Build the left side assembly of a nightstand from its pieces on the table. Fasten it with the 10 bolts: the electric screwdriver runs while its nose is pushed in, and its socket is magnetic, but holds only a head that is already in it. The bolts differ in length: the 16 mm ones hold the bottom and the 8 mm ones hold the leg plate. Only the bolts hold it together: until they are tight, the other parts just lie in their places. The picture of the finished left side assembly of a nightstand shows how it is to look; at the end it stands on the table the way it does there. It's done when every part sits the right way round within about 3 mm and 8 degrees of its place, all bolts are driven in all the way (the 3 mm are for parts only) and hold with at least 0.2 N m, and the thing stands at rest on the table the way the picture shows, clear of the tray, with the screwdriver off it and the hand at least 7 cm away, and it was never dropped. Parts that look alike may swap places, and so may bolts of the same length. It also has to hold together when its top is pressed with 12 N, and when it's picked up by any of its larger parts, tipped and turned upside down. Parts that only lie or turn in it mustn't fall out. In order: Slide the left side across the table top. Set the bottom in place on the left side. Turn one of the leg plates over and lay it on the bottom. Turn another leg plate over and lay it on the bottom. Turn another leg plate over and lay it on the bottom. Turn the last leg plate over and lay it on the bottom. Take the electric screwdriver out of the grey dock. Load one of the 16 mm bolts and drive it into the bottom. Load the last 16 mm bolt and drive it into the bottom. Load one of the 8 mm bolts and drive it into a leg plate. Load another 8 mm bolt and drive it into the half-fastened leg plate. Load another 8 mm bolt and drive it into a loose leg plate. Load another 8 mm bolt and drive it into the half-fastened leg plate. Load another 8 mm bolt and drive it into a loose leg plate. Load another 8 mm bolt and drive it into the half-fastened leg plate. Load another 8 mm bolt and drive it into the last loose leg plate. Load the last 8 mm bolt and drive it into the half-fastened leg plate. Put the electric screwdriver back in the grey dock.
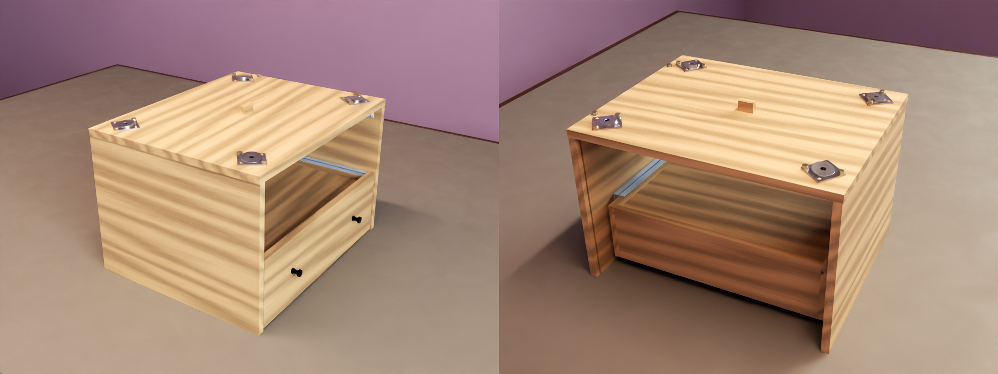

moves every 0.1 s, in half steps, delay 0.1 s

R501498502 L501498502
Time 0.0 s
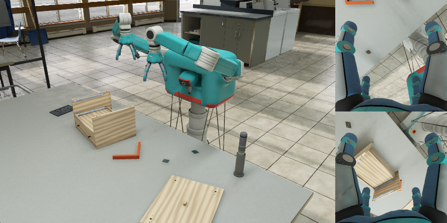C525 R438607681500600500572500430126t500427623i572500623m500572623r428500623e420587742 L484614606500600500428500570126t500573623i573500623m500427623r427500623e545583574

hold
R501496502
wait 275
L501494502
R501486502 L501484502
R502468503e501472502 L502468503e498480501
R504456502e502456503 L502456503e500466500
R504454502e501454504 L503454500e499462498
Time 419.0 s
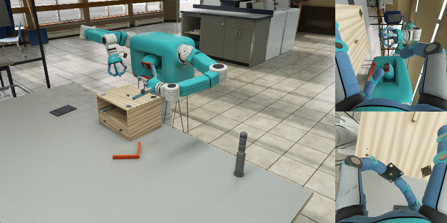C525 R426633666521596480406514468023t500481610i586500616m500517610r414500616e369581733 L467620601428500570451429449040t500527611i596500609m500473611r404500608e564611605

R506500505507482512500t500502500m500497499
R505502504506482511500
R505502504507482512500
R508502504507482512500e520486483
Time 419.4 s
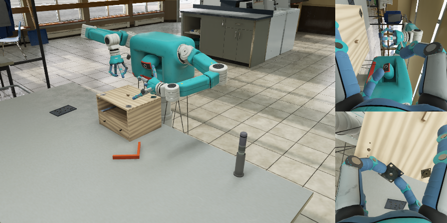C525 R427634667514598487410507456022t500481611i586500616m500517611r414500616e372580729 L467620601428500570451429449040t500527611i596500609m500473611r404500608e564611605

R508502504507480512500
R506502505507480510500
R506502505507480510500
R508504507507474510500
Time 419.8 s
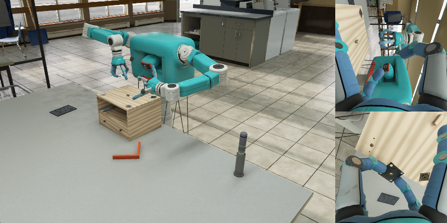C525 R428635668507600494418502443022t500481611i586500616m500517611r414500616e376578725 L467620601428500570451429449040t500527611i596500609m500473611r404500608e564611605

R510508507506466508500
R512514509505452506500
R512520513501436504500
R516524515500422503500
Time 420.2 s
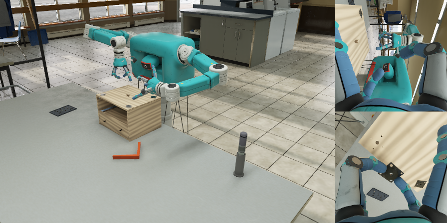C525 R430638669501600500435501424022t500481611i586500616m500517611r414500616e379579722 L467620601428500570451429449040t500527611i596500609m500473611r404500608e564611605

R515526514500416500500
R514526509500420500500
R510524507500432500500e501518494
R506516505500452500500
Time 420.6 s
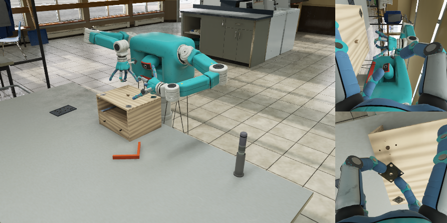C525 R432643672501600500482500402022t500481611i586500616m500517611r414500616e378585720 L467620601428500570451429449040t500527611i596500609m500473611r404500608e564611605

R505508504500470500500
R504502502500486500500
R501498502
hold
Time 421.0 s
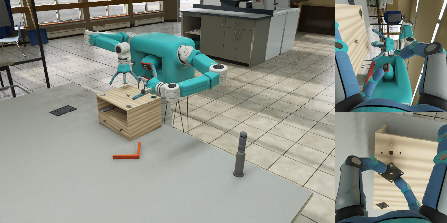C525 R433647673500600500515500401022t500481611i586500616m500517611r414500616e378587719 L467620601428500570451429449040t500527611i596500609m500473611r404500608e564612605

hold
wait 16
R501498502
R504502505
R507506510
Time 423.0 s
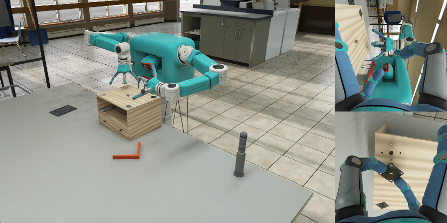C525 R433647673500600500515500401022t500481611i586500616m500517611r414500616e378587719 L467620601428500570451429449040t500527611i596500609m500473611r404500608e564612605

R511512514
R513518518500502500500
R512520516
R510518513
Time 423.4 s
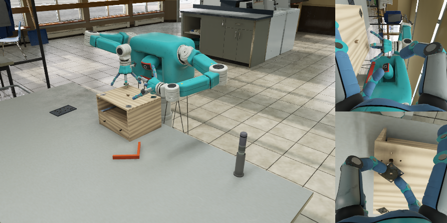C525 R435651675500600500514500401022t500481611i586500616m500517611r414500616e378589719 L467620601428500570451429449040t500527611i596500609m500473611r404500608e564612605

R506514508
R504508505500502500500
R501504502
R501502502
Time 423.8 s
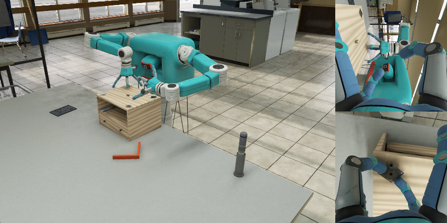C525 R437654677500600500514500401022t500481611i586500616m500517611r414500616e378591719 L467620601428500570451429449040t500527611i596500609m500473611r404500608e564612605

hold
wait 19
R501498502
R501500502
Ri501500500r499500500
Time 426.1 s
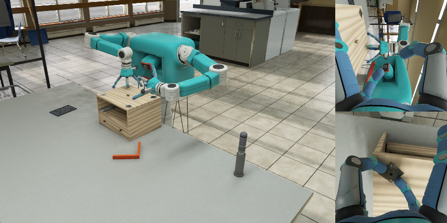C525 R437655677500600500513500401022t500481611i586500616m500517611r414500616e378591719 L467620601428500570451429449040t500527611i596500609m500473611r404500608e564612605

Rt500501499i504500497m500499499r496500497
Rt500498500i508500494m500503500r492500494
Rt500497500i508500493m500505500r492500493
hold
Rt500497501m500505501
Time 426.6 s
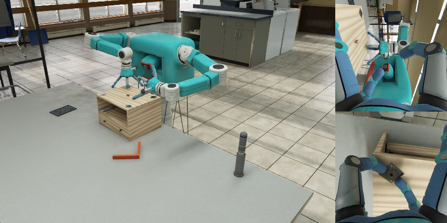C525 R437655677500600500513500401025t500480610i593500611m500518610r407500611e378591719 L467620601428500570451429449040t500527611i596500609m500473611r404500608e564612605

Rt500495501m500506501
Rt500495501i501500500m500506501r499500500
Rt500495501i500500501m500506501
Ri500500501
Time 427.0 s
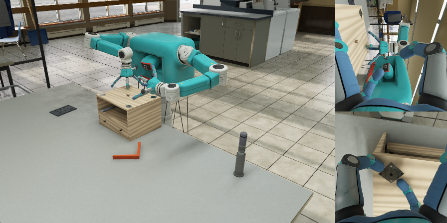C525 R437655677500600500513500401034t500476611i596500608m500523611r404500608e378591718 L467620601428500570451429449040t500527611i596500609m500473611r404500608e564612605

Rt500496501m500506501
R500496500t500496501
Ri501500499
R501496502
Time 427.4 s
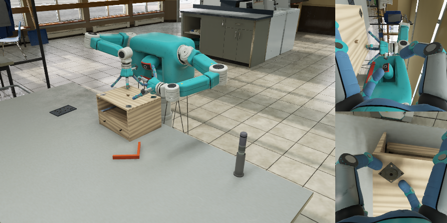C525 R437655677500600500513500401042t500472611i595500610m500528611r404500608e378591719 L467620601428500570451429449040t500527611i596500609m500473611r404500608e564612605

R501496502t500503499i501500499m500499499
Rt500505499i499500501m500496499r502500502
Ri498500502r504500503
Ri498500502r504500503
Rt500499501i503500498m500499501r498500498
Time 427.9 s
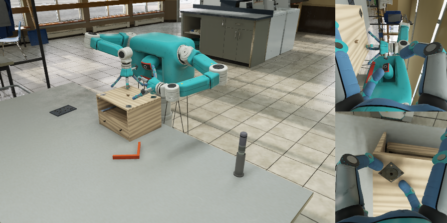C525 R437655677500600500513500401037t500475611i593500611m500526610r407500611e378591719 L467620601428500570451429449040t500527611i596500609m500473611r404500608e564612605

hold
hold
Rt500499500
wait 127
R501494502
R501492502
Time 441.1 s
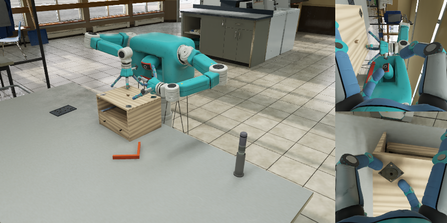C525 R437655677500600500513500401039t500474611i594500610m500526611r404500609e378591719 L467620601428500570451429449040t500527611i596500609m500473611r404500608e564612605

R501488502
R495482506500504500500
R486474515500512500500
R476470528500522500500 L501496502
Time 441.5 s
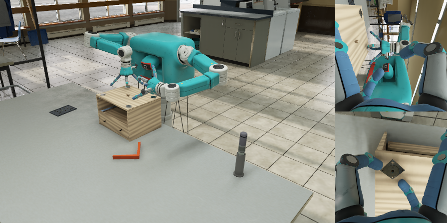C525 R436653678500600500511500401039t500474611i594500610m500526611r404500609e378590719 L467620601428500570451429449040t500527611i596500609m500473611r404500608e564612605

R463470538500530500500
R452472549500538500500
R445474556502544499500
R441478562502546499500
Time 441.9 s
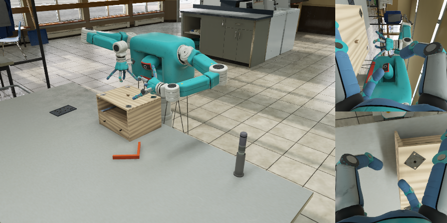C525 R427647686501600500486500401039t500474611i594500610m500526611r404500609e371586729 L467620601428500570451429449040t500527611i596500609m500473611r404500608e564612605

R440482560502544499500e460482583
R438486557500544500500
R435488554500546500500
R431490552502546499500
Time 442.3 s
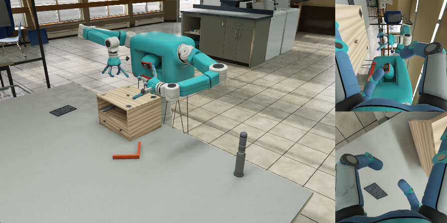C525 R413644699501600500454500411039t500474611i594500610m500526611r404500608e362582747 L467620601428500570451429449040t500527611i596500609m500473611r404500608e564611605

R429490546503544500500
R427490542503544500500
R425490544502546499500e496490591
R428490547502546499500
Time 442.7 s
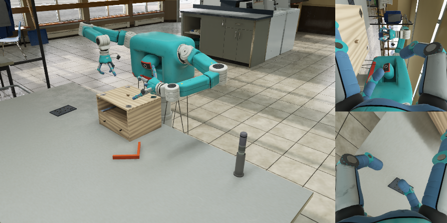C525 R397642709502600500426502432039t500474611i594500610m500526611r404500608e357582767 L467620601428500570451429449040t500527611i596500609m500473611r404500608e564611605

R431492552502544499500
R436492558503544500500
R438492561501546502500
R444494565501546502500
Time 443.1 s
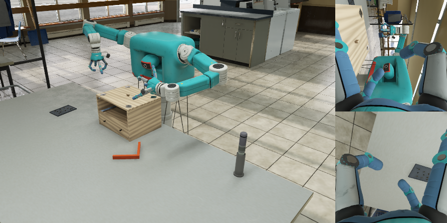C525 R384641719503600501410503457039t500474611i594500610m500526611r404500608e358581787 L467620601428500570451429449040t500527611i596500609m500473611r404500608e564611605

R448494567502544499500
R451494572502544499500
R452492573503546500500
R455492574503546500500
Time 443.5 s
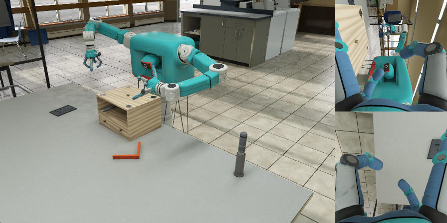C525 R372641733504600500401504491039t500474611i594500610m500526611r404500608e365580805 L467620601428500570451429449040t500527611i596500609m500473611r404500608e564611605

R455494574503544500500
R454494572503544500500
R452494569502544499500
R449494566502546499500
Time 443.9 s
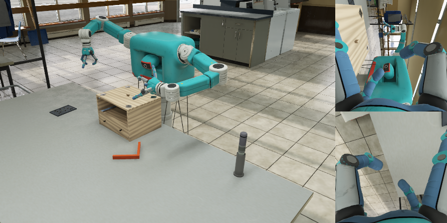C525 R362640749504600501403504525039t500474611i594500610m500526611r404500608e374579820 L467620601428500570451429449040t500527611i596500609m500473611r404500608e564611605

R444494565503546500500
R441494564503544500500
R441496564503544500500e519506518
R440496563503544500500
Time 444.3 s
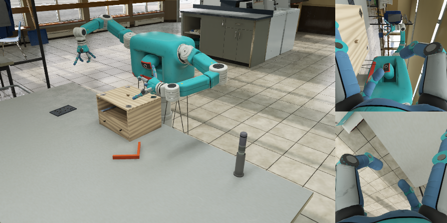C525 R348639765505600500420504560039t500474611i594500610m500526611r404500608e381578827 L467620601428500570451429449040t500527611i596500609m500473611r404500608e564611605

R438494561503546500500
R440494563503546500500
R440496563503544500500
R437496562503544500500
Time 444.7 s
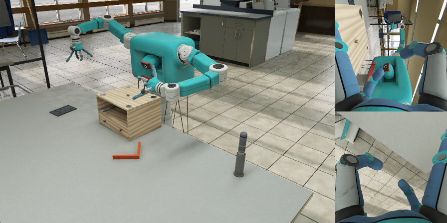C525 R334639779506600500445503583039t500474611i594500610m500526611r404500608e383578829 L467620601428500570451429449040t500527611i596500609m500473611r404500608e564611605

R437496560503542500500
R438496561503538500500
R440496560503532500500
R446496555503524500500
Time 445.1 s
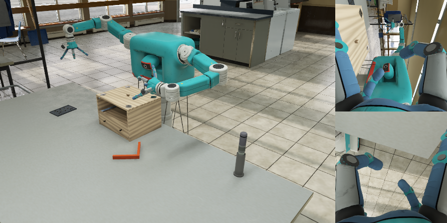C525 R322639791506600500470502595039t500474611i594500610m500526611r404500608e381579828 L467620601428500570451429449040t500527611i596500609m500473611r404500608e564611605

R456496545503516500500
R468496531501508502500
R482496519501504502500
R493498510
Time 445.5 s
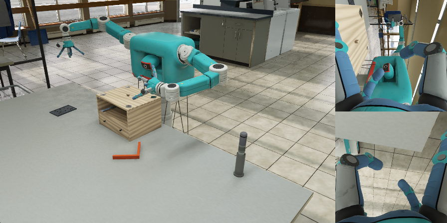C525 R312639801506600501483501599039t500474611i594500610m500526611r404500608e377580824 L467620601428500570451429449040t500527611i596500609m500473611r404500608e564611605

hold
hold
hold
hold
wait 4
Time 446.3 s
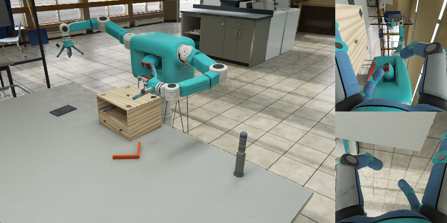C525 R311639802506600501483500599039t500474611i594500610m500526611r404500608e377581824 L467620601428500570451429449040t500527611i596500609m500473611r404500608e564611605

hold
hold
hold
hold
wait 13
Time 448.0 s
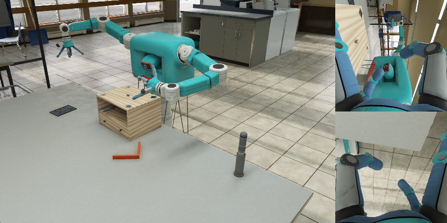C525 R311639802506600501483500599039t500474611i594500610m500526611r404500608e377581824 L467620601428500570451429449040t500527611i596500609m500473611r404500608e564611605

hold
hold
hold
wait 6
B499500503
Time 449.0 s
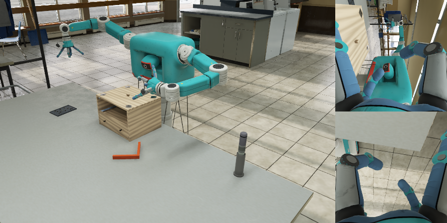C525 R311639802506600501483500599039t500474611i594500610m500526611r404500608e377581824 L467620601428500570451429449040t500527611i596500609m500473611r404500608e564611605

R496496488500498500500 L510496500500498500500 B496500513
R488496464500494500500 L530496497500494500500 B490500530
R482494434500490500500 L554496495500490500500 B485500546
R484494421500488500500 L565496496500488500500 B481501558
